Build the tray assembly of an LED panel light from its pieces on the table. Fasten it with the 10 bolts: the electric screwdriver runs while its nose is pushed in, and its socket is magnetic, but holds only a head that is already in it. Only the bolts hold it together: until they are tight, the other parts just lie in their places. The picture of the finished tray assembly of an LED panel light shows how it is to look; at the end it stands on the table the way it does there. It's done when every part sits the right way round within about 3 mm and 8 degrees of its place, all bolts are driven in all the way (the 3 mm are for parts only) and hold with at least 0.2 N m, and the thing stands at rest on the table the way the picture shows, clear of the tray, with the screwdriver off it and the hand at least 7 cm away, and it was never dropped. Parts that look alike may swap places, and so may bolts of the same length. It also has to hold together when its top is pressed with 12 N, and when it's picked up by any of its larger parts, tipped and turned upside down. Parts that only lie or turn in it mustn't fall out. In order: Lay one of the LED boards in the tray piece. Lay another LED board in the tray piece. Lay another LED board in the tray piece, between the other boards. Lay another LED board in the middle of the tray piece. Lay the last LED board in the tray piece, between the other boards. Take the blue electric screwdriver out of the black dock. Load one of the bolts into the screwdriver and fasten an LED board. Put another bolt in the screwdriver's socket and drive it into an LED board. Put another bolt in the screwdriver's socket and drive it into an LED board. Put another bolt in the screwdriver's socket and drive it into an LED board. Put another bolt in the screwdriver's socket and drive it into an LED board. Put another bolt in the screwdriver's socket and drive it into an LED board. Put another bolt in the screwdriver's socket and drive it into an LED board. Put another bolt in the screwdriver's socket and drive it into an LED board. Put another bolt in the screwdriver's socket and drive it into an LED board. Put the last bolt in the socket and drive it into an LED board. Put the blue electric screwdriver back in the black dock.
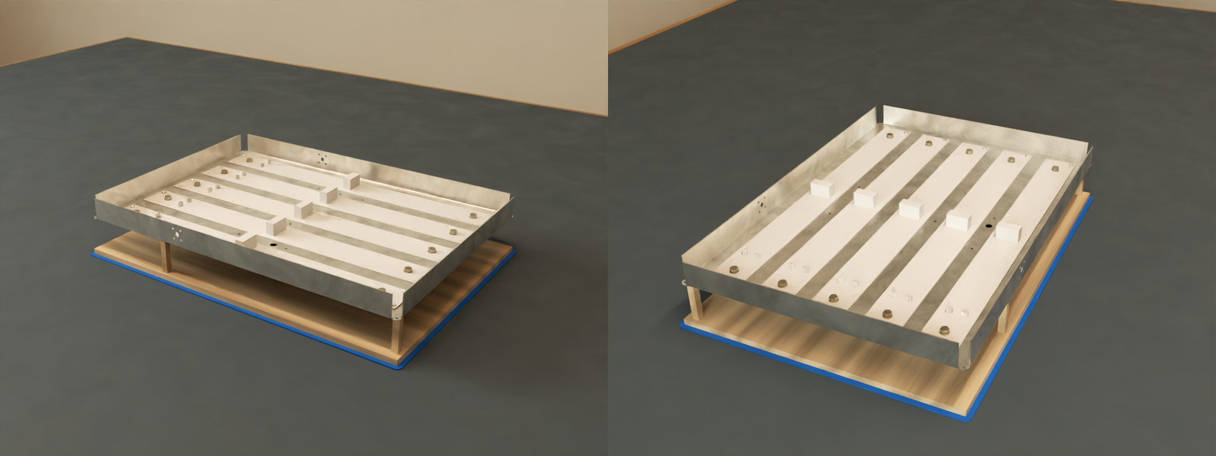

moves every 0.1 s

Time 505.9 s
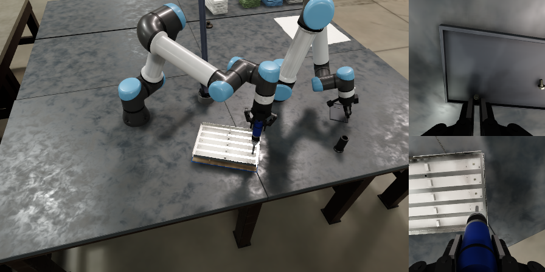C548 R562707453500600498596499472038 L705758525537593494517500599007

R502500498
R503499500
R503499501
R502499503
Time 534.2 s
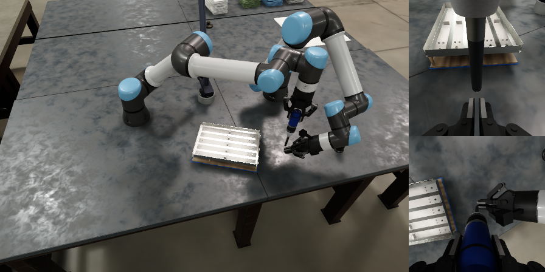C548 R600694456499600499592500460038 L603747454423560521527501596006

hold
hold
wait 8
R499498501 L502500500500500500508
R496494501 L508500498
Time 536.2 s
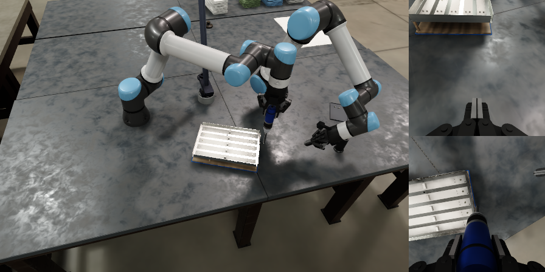C548 R572692459500600499593499463038 L632747467432572518522496597000

R450498506500498501500 L534501540501497487500
R449497506500498501500 L535499542501496487500
R450497506500498501500 L535498542500496487500
R449497505500498501500 L535498542500496487500
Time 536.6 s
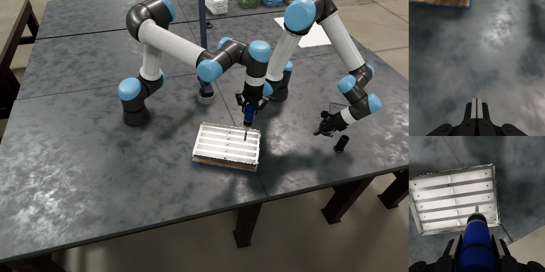C548 R550692462500600499594500466038 L647747484445582514515493599000

R449497505500498501500 L534500542500497487500
R449497505500498501500 L535501542500497487500
R449498506500498501500 L535500540500496488500
R449498506 L535499540500495488500
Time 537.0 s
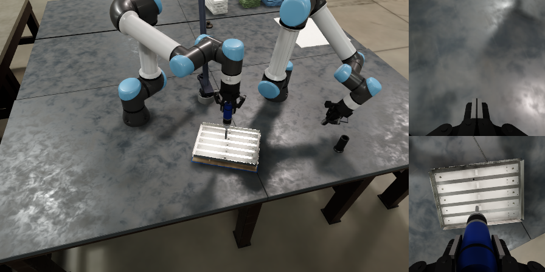C548 R527692465500600499595500469038 L663747502459591510507493599000

R451497506500498501500 L534499541500496487500
R454497505 L534499542500496487500
R460500504500499501500 L534499542499496488500
R468509503500499501500 L535500541499496488500
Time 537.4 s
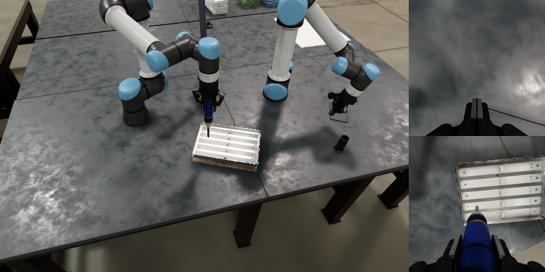C548 R509691467501600500596499471038 L676746518473596506500494600000

R477518502 L536501541499495487500
R488521500 L536501540499495488500
R496518500 L534500539499496489500
R500513500 L528501532499496490500
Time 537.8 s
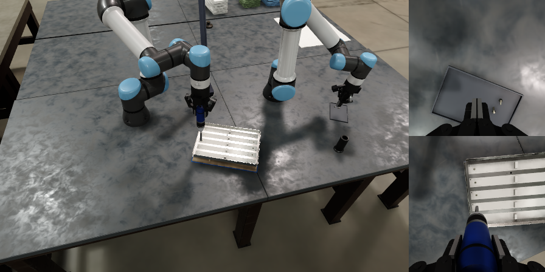C548 R501700468500600500596500472038 L694747538491600501491498600000

R501509500 L523504525499497491500
R501506500 L515513518500498494500
R501503500 L508521511500499496500
L503523505
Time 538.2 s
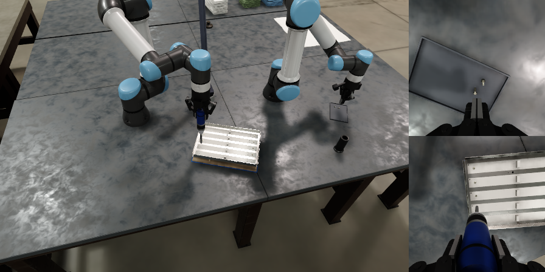C548 R501704468500600500596500472038 L701752546499600499487501599000

L501520501
L500513498
L501507496
L502501493
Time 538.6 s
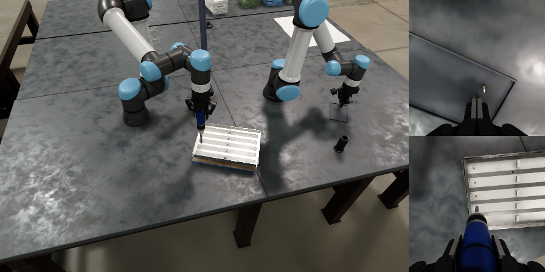C548 R501704468500600500596500472038 L701757545500600499488501599000

L502501491
L502501490
L502500490
L502496494
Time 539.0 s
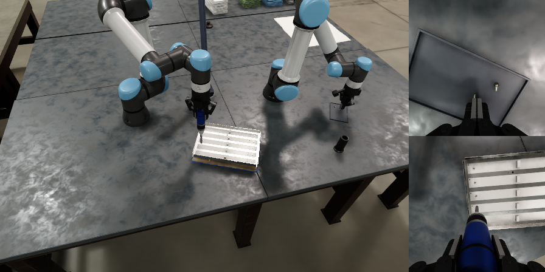C548 R501704468500600500596500472038 L702757541500600500488500599000

L503491499500499500514
L507486503500500500508
L510483506
L510485506
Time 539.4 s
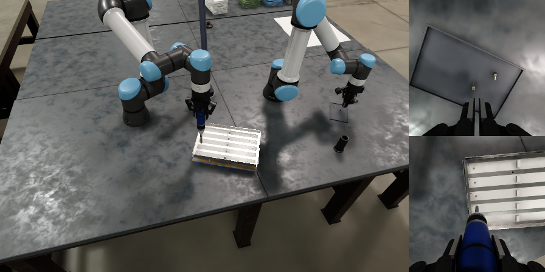C548 R501704468500600500596500472038 L705752542500600500488500599007

L508489505
hold
hold
L500500500
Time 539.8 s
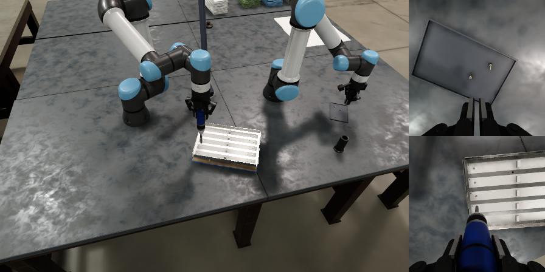C548 R501704468500600500596500472038 L707749543500600500487501599006

hold
hold
hold
hold
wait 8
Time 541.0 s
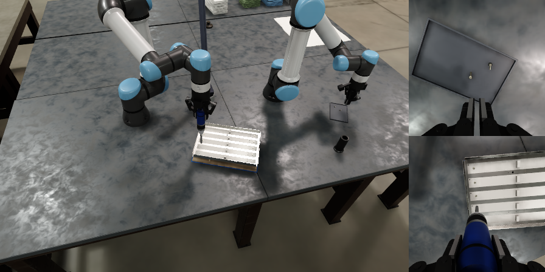C548 R501704468500600500596500472038 L707749543500600500487500599006

hold
hold
R500500498 L500500500500502500500
R499502494 L499500500500506500500
R498503493 L498501499500510500500
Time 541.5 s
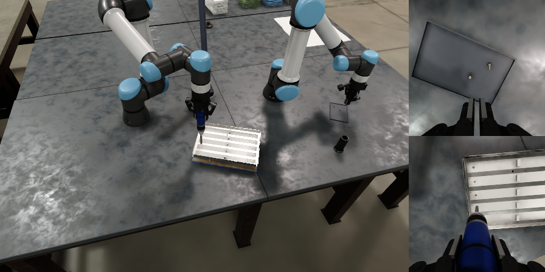C548 R501705467500600500596500472038 L707749543500600500492500600006

R499503496 L498501499500514500500
R500503498 L499500499500516500500
R500503499 L499500500500517500500
L498501500500518501500
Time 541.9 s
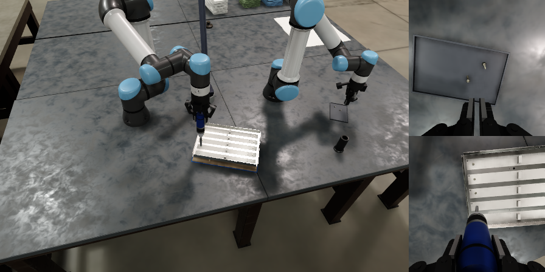C548 R501707465500600500596500472038 L706749543500600500515500599006

R500500500 L498501499500517501500
L498501499500517500500
L498501499499517500500
L498500499499517500500
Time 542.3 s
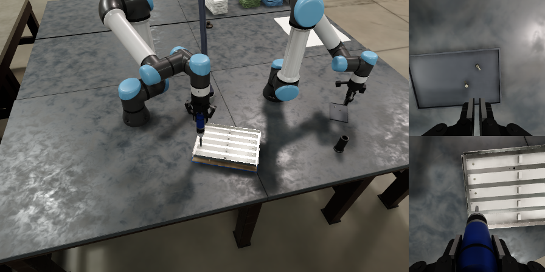C548 R501707465500600500596500472038 L705750543500600499540501591006

L498500499500517500500
L498501499500517500500
L498501500500517500500
L499501500500517500500
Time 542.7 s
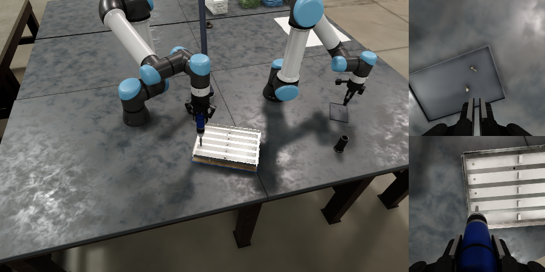C548 R501707465500600500596500472038 L705750542500600499560501580006

L499501499500517501500
L498501499500518501500
L498501499500518500500
L498501499500517500500
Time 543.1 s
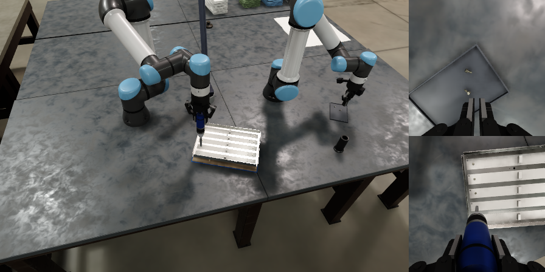C548 R501707465500600500596500472038 L704750542499600499582501558006

L498501500500517500500
L498500500499517500500
L498500499499517500500
L498501499500517500500
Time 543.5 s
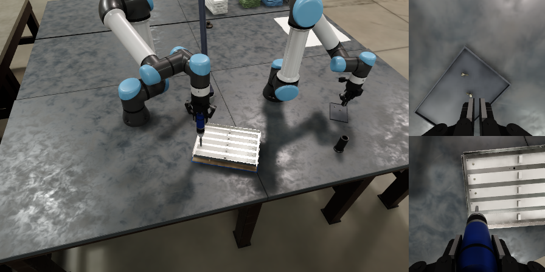C548 R501707465500600500596500472038 L703751542499600499594502535006

L498501499500517500500
L498501499500517500500
L498500499500517500500
L499500499499518501500
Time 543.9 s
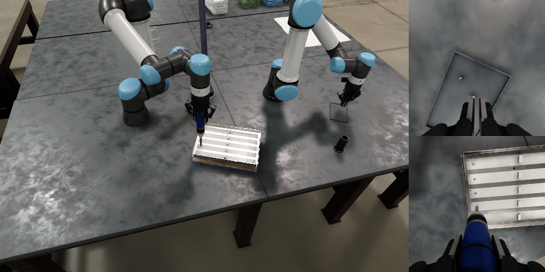C548 R501707465500600500596500472038 L702751541499600499600501509006

L499501499499518501500
L498501500500517500500
L498501500500517500500
L498500499499517500500
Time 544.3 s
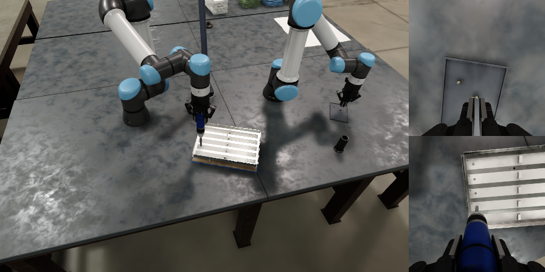C548 R501707465500600500596500472038 L701751541498600499598502482006

L498501499499517500500
L498501499500517500500
L498501499500517500500
L498500499500517500500
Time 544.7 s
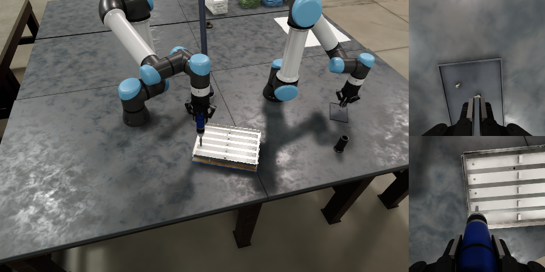C548 R501707465500600500596500472038 L701752541498600499590502457006

L498500499499517500500
L498501499499518500500
L499501500500517500500
L498501500500517500500
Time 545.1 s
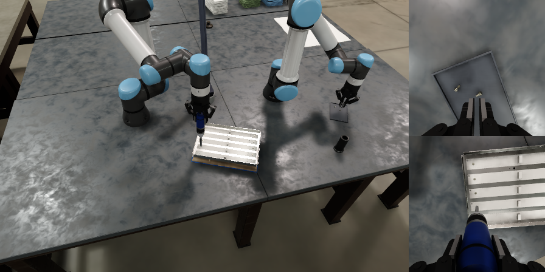C548 R501707465500600500596500472038 L700752540498600499576501435006

L498501499499517500500
L498501499499517500500
L498500499499517500500
L498500499500517500500
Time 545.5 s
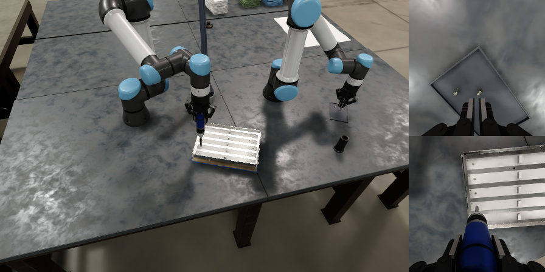C548 R501707465500600500596500472038 L699752540497600499559500419006

L498501499500517500500
L499501500499517500500
L499500500499516500500
L499500499500513500500
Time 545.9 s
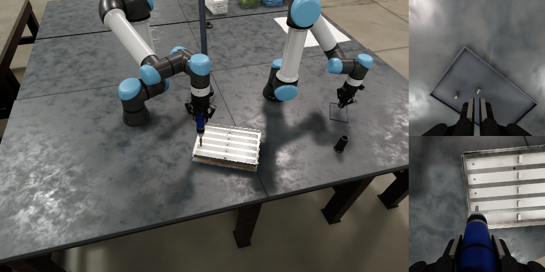C548 R501707465500600500596500472038 L698753540497600498533499406006

L499501499500509500500
L499501500500506500500
L499500500500504500500
L500499500500503500500
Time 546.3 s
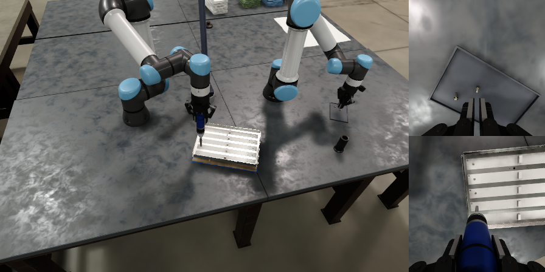C548 R501707465500600500596500472038 L698753540497600499523500403006

hold
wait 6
R500499500
R500500501
hold
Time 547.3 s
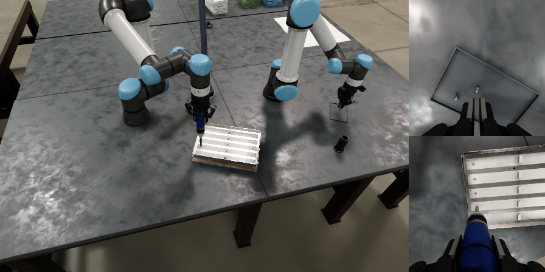C548 R501707466500600500596500472038 L698753540497600499522500402006

R500499501
R500500501
R500500500
R500500498
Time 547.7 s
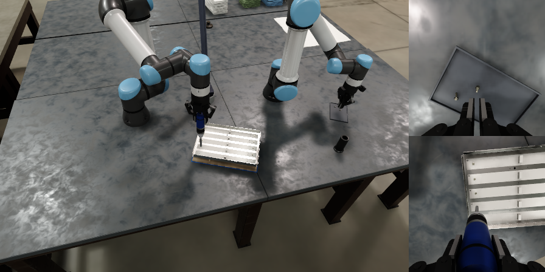C548 R501707466500600499596500472038 L698753540497600499522500402006

hold
R500500500
hold
hold
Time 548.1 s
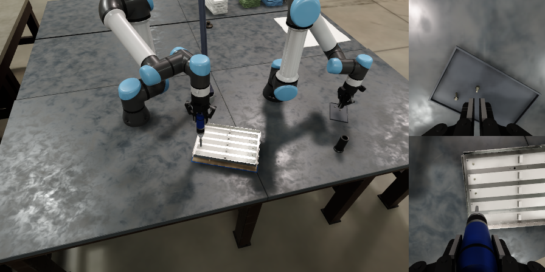C548 R501707465500600500596500472038 L698753540497600499522500402006

hold
hold
hold
hold
hold
R500501500
R500502500
hold
R500502500
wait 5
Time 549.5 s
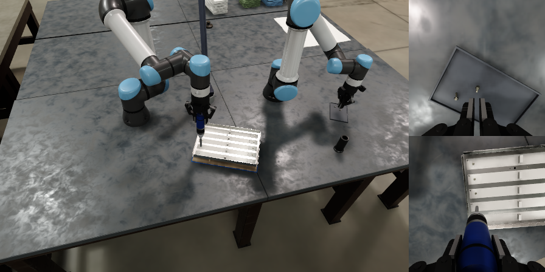C548 R501708465500600500596500472038 L698753540497600499522500402006

R500502500
hold
hold
hold
